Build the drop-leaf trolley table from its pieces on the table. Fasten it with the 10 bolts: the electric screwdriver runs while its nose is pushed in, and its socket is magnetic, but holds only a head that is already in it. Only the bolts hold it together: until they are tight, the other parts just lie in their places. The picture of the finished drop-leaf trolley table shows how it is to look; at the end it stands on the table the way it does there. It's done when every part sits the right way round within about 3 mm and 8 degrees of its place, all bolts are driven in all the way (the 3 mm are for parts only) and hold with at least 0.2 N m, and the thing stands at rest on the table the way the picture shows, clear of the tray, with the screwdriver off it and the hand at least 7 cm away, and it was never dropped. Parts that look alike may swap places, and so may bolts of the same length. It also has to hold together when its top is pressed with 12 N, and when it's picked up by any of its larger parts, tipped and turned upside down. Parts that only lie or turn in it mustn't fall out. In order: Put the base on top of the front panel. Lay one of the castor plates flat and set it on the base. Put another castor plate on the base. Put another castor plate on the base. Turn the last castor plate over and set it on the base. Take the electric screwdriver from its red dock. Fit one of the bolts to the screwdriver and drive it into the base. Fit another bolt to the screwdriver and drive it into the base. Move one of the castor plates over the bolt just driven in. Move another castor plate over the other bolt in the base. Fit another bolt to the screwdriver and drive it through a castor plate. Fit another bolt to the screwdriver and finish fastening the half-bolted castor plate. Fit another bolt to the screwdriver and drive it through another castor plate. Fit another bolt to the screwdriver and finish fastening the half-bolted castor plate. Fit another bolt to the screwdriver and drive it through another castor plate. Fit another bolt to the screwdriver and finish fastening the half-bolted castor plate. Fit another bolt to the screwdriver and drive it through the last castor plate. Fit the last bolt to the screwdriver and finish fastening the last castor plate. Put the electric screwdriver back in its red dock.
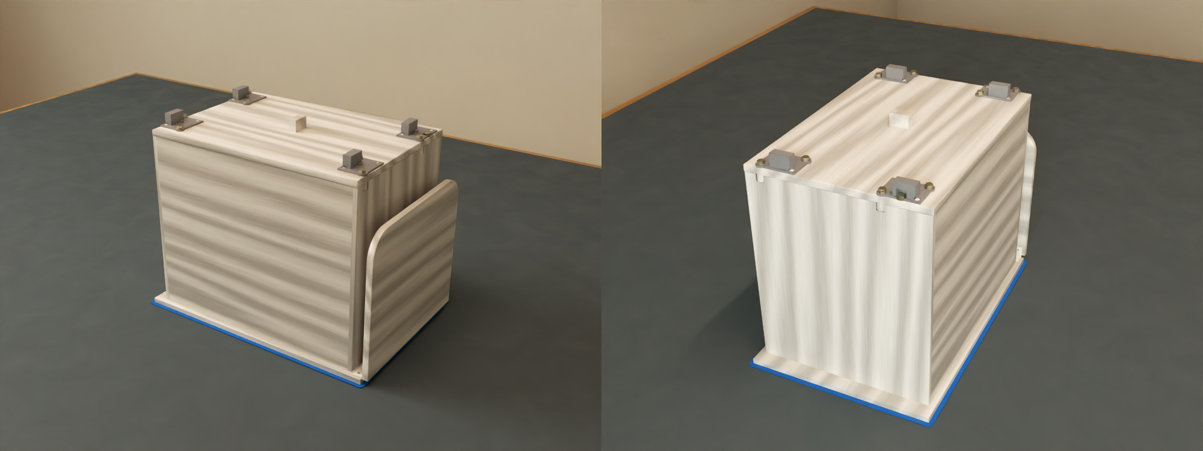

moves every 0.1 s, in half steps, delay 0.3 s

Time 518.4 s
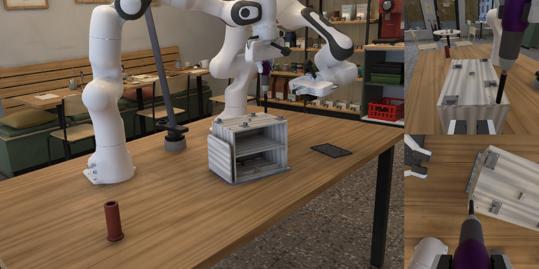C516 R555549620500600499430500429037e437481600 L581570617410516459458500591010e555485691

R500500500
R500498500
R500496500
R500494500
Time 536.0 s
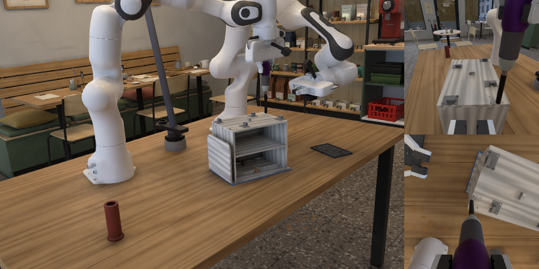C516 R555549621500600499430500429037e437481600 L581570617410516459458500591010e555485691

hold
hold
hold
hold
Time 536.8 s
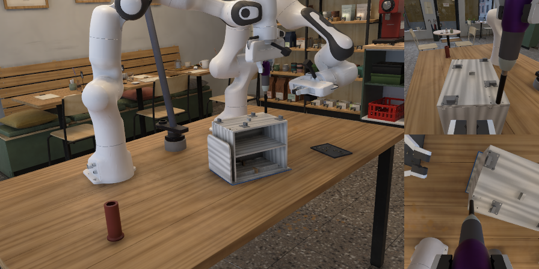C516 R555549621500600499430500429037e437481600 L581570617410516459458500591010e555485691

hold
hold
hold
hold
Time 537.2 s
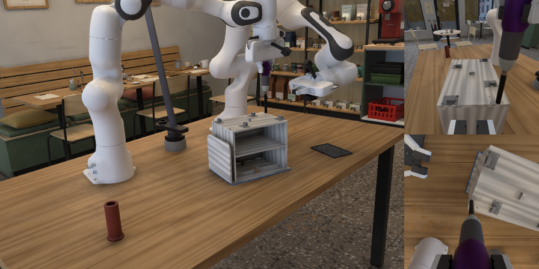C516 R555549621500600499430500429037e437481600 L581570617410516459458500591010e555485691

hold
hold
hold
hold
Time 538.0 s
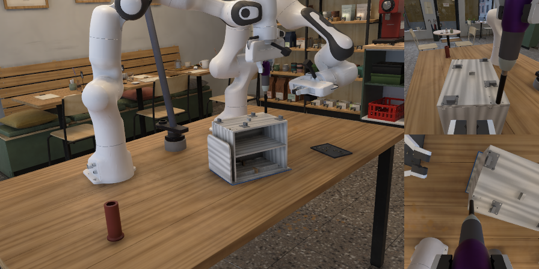C516 R555549621500600499430500429037e437481600 L581570617410516459458500591010e555485691

hold
hold
hold
hold
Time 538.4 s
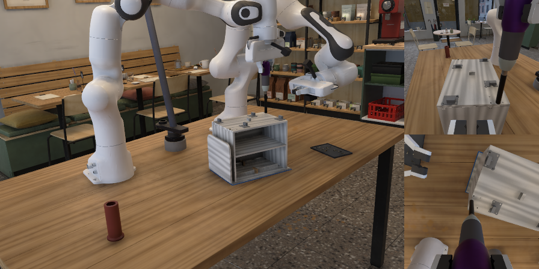C516 R555549621500600499430500429037e437481600 L581570617410516459458500591010e555485691

hold
hold
hold
hold
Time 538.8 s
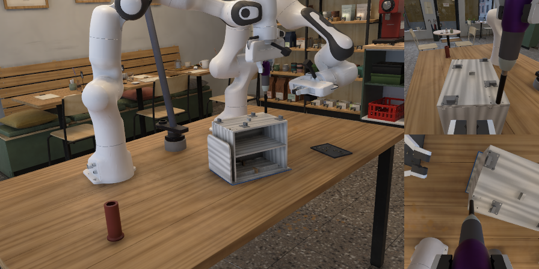C516 R555549621500600499430500429037e437481600 L581570617410516459458500591010e555485691

hold
hold
hold
R498506499
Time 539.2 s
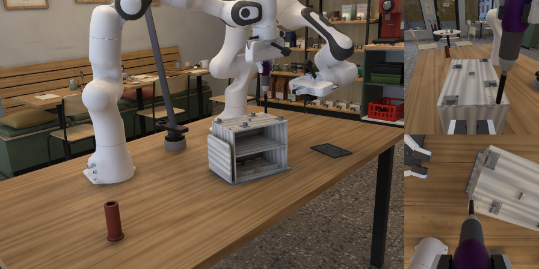C516 R555549621500600499430500429037e437481600 L581570617410516459458500591010e555485691

hold
hold
hold
R500506500
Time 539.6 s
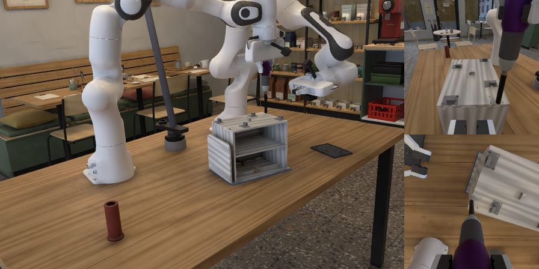C516 R555549620500600499430500429037e437481600 L581570617410516459458500591010e555485691

hold
R500508500
hold
R500510500
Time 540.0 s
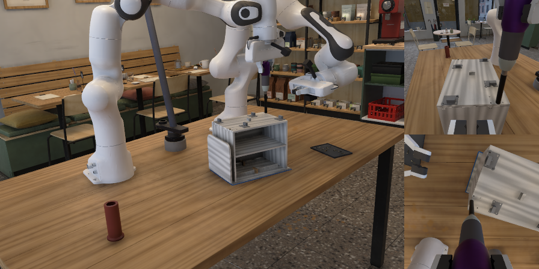C516 R555549620500600499430500429037e437481600 L581570617410516459458500591010e555485691

R500510500
R499510502
R497510501
hold
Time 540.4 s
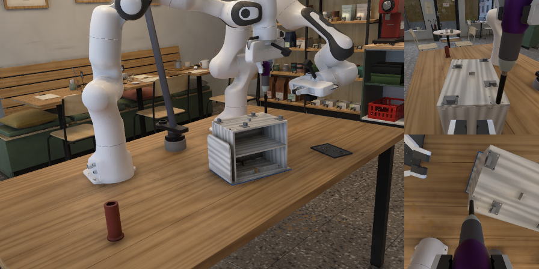C516 R555550621500600499430500429037e437481600 L581570617410516459458500591010e555485691

R500510500
R500510500
R500512500
hold
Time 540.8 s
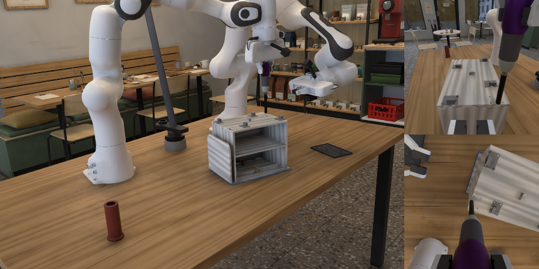C516 R555550621501600499430500429037e437481600 L581570617410516459458500591010e555485691

hold
hold
R498512499
hold
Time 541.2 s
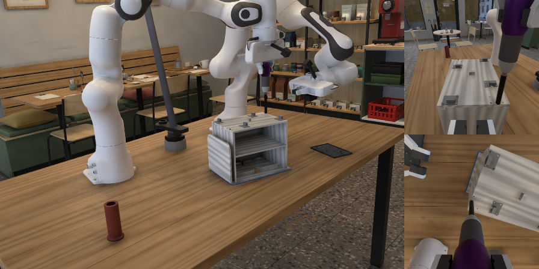C516 R555550621500600499430500429037e437481600 L581570617410516459458500591010e555485691

hold
hold
hold
hold
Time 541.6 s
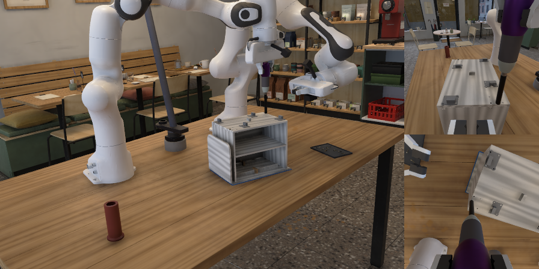C516 R555550621500600499430500428037e437481600 L581570617410516459458500591010e555485691

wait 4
R500510500
R498506499
R498500499
R499494497
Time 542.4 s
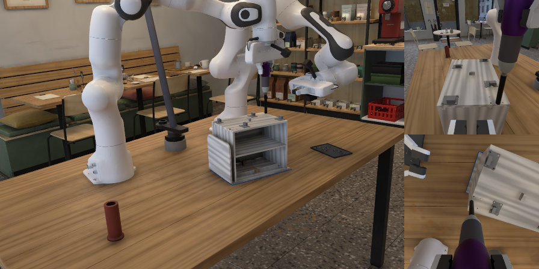C516 R555550621500600499430500429037e437481600 L581570617410516459458500591010e555485691

R501490498
R501478498
R501464498
R500464500
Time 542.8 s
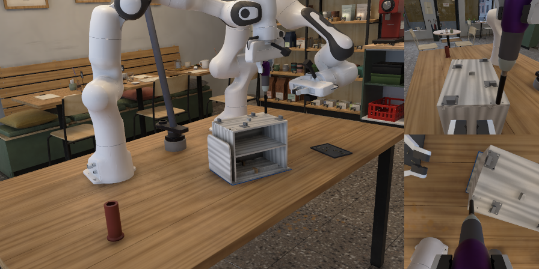C516 R555549620500600500430500429037e437481600 L581570617410516459458500591010e555485691

R500476500
R500486500
hold
hold
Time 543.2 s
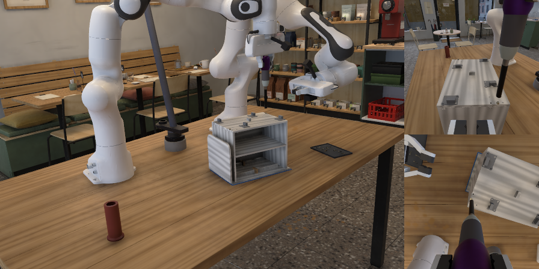C516 R555544620500600499430500429037e436481600 L581570617410516459458500591010e555485691

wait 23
R499492502 L503500502
R497480501 L513498505
R490470494 L529494515498500499500
R477468480 L546488525498500496500
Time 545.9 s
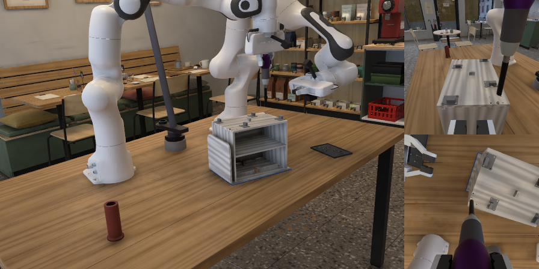C516 R555543620500600499430500429037e436481600 L581570617410516459458500591010e555485691

R461476460 L548488528495502488500
R443484439 L531488523491504476500
R428490425 L500494512485508463500
R420494420 L468498500479514448500
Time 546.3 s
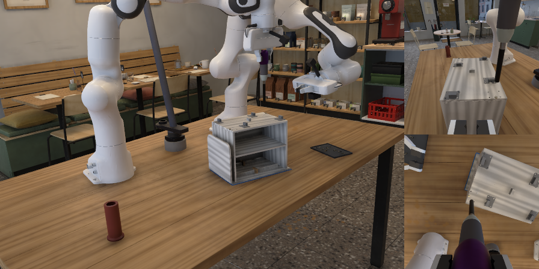C516 R552538618500600499430500429037e433480599 L587569620411517458458501591010e557485691

R419500422e418486489 L441504490478522436510
R423504422 L427506487477528428500
R426504421 L422508486478532427500
R426500424 L419508487481538426500
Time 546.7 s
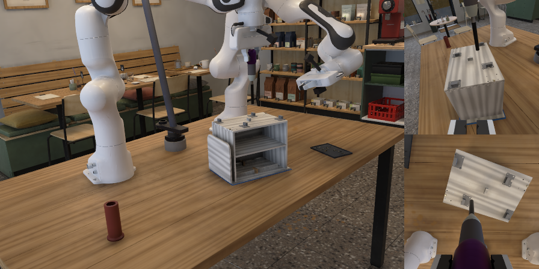C516 R538536604501600500430500429037e418475598 L588568623415535461466521592010e553481699

R426498421 L418506486485542426500
R427500420 L418504486489546428500
R424500420 L419502487493552433500
R421500421 L422502486498556436500e480500530
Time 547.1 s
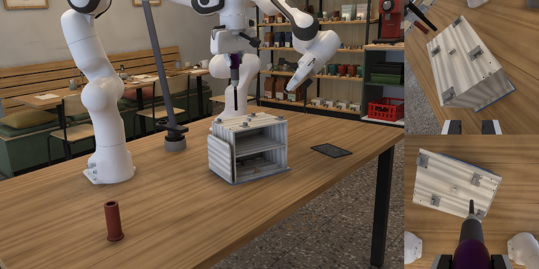C516 R522537588501600500430500429037e402474597 L573570620433568470505544589020e543475718

R421500421 L423504485502556438500
R424500420 L428508485507556441500
R426498421 L435518487510550452500
R426498421 L450534491510538467500
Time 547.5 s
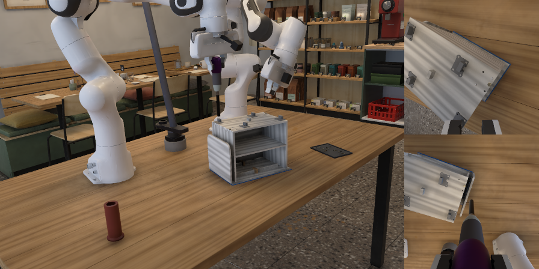C516 R505538571501600500430500429037e388476597 L556570618464592485557534574020e537474728

R427498422e459516503 L468544495508524479500
R424498425 L486540496
R426500428 L497526498501504498500
R431500432
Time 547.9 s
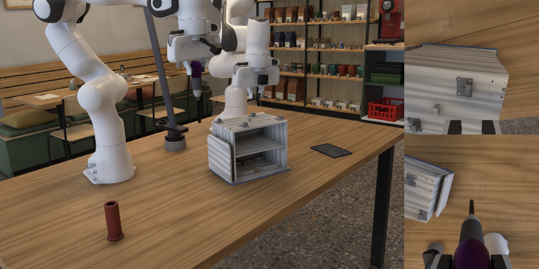C516 R489538554501600500430500429037e377479599 L543574615496600499587505549020e533474724

R444500441 L500502500
R460498458
R478498475 L500500500
R492498490
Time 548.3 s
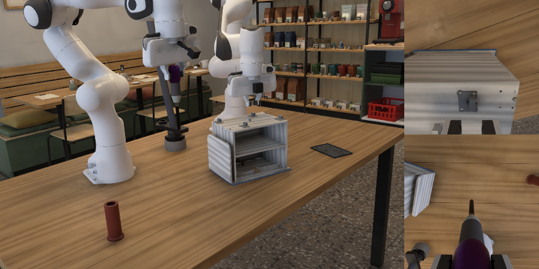C516 R473538539501600500430501429037e370482600 L541580615500600501590500544020e533474720

hold
hold
hold
hold
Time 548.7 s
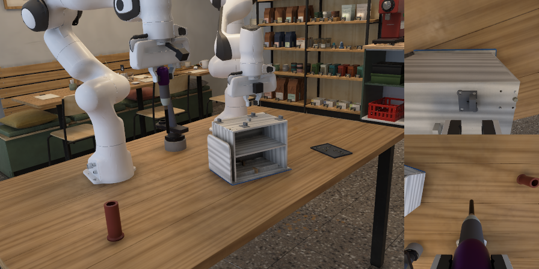C516 R467538533501600500430500429037e368483601 L541580615500600501590500544020e533474720

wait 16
L500504500
L501512498
L502522497500498500500
L503532499
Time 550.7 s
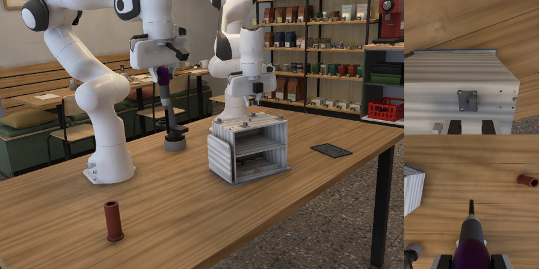C516 R468538533500600500430500429037e368483601 L541580615500600500590500544020e533474720

L502534501
L502528501
L502518501
hold
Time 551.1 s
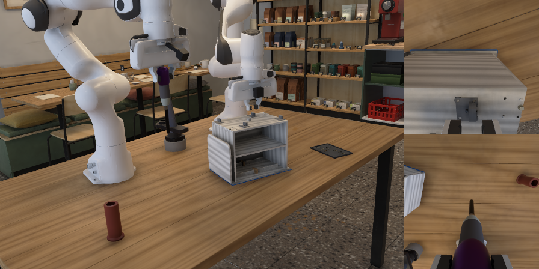C516 R468538533500600500430500429037e368483601 L541585614500600501589500545020e533474717

hold
L500500500498500499480
hold
L500500500500500500500
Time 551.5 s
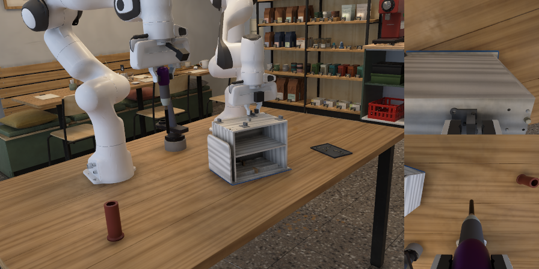C516 R468538533500600500430500429037e368483601 L541589614500600501589500545020e533475714

hold
hold
hold
hold
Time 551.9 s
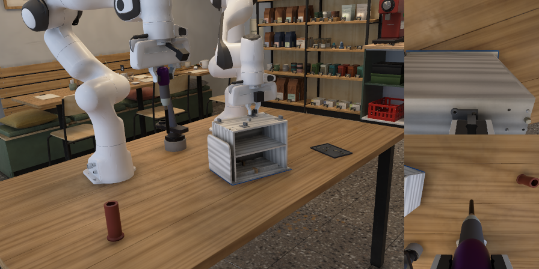C516 R468538533500600500430500429037e368483601 L541589614500600500589500545007e533475715

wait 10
L500498500
L500490500
L503482499
L512478507
L525478517
L539486525
L546496527
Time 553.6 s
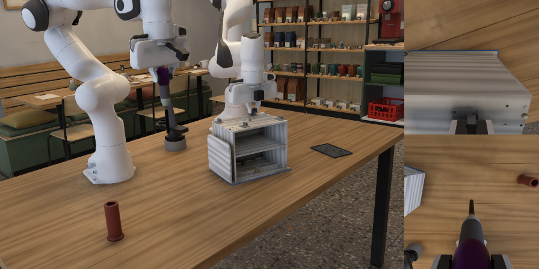C516 R468538533500600500430500429037e368483601 L542587614500600500589500545007e533474716

L541502524
L528502516
L514502508
hold
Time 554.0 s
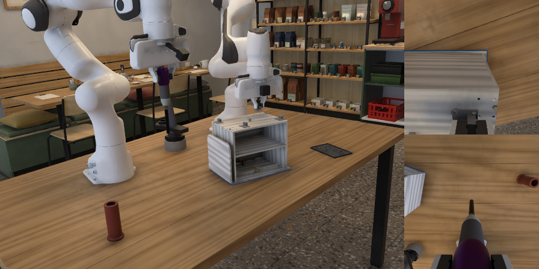C516 R468538533500600500430500429037e368483601 L549584619500600500590500545007e534474721

hold
hold
hold
hold
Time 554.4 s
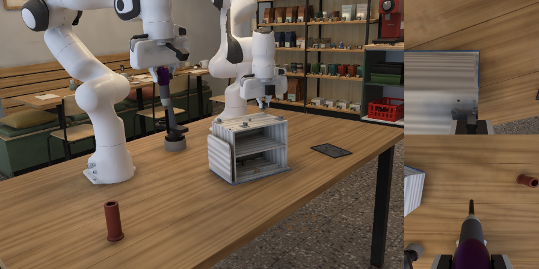C516 R468538533500600500430500429037e368483601 L553584621500600500589500545007e534474723

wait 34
L500506500
L501516498
L503520499
L503516499
L503510499
L502508501
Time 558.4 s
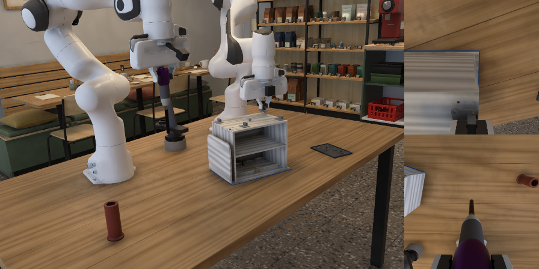C516 R468538533500600500430500429037e368483601 L553586621500600500589500545007e534474721

L500506500
hold
L500504500
hold
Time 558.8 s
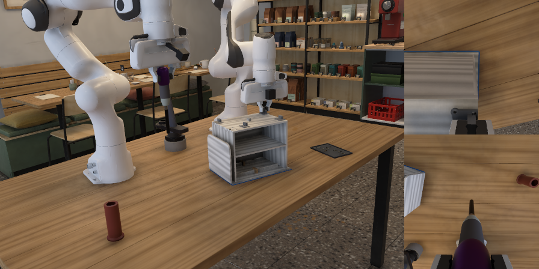C516 R468538533500600500430500429037e368483601 L553588621500600500589500545007e534474719

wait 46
L501502498500500500514
L501502498500500500511
hold
hold
L500500500
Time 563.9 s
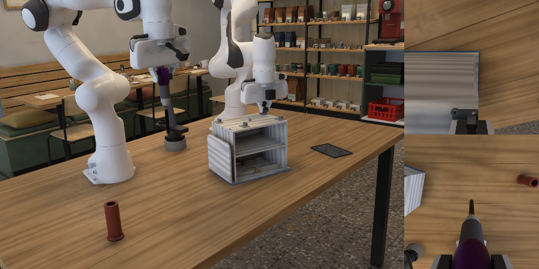C516 R468538533500600500430500429037e368483601 L553589621500600500589500545007e534474719

hold
L500496500
L500486500
L499472497
L493462489
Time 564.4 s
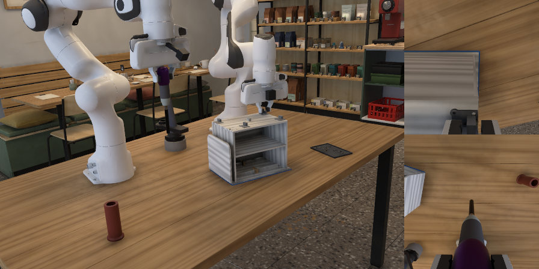C516 R468538533500600500430500429037e368483601 L553589621500600500589500545018e534474719

L485460477500500500505
L476468462
L469476447
L459478427502500501497
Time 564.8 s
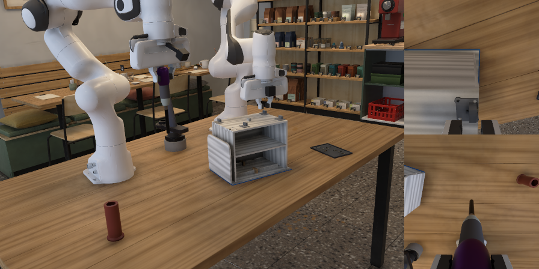C516 R468538533500600500430500429037e368483601 L553584620500600500589500545018e534474722

L453476414
L451480410500500500500
L451484413
L453486414
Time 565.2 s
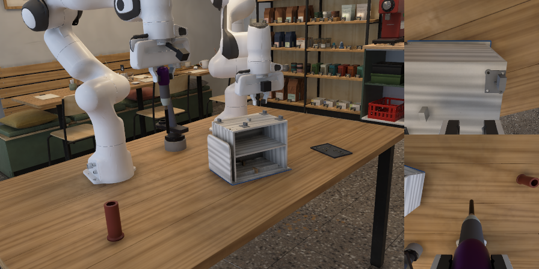C516 R468538533500600500430500429037e368483601 L546578609500600500589500545023e533475715

L459492420
L467510438
L475526460
L489532479
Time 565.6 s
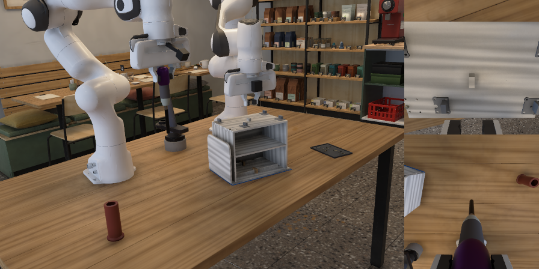C516 R468538533500600500430500429037e368483601 L536574590500600501589500545020e533477701

L498528492
hold
L500504500
hold
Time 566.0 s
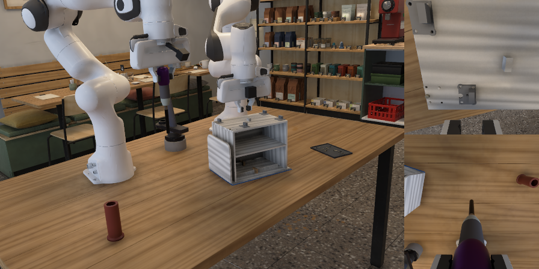C516 R468538533500600500430500429037e368483601 L530578580500600501589500545020e532481691

hold
hold
hold
hold
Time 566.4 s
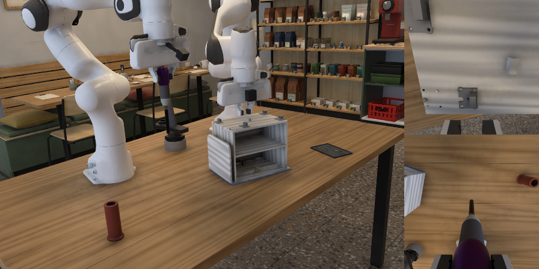C516 R468538533500600500430500429037e368483601 L530580580500600500589500545020e532481690

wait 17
L500504500
L502514501
L503524502
L503532499
L501534498
L499528497
L498518499
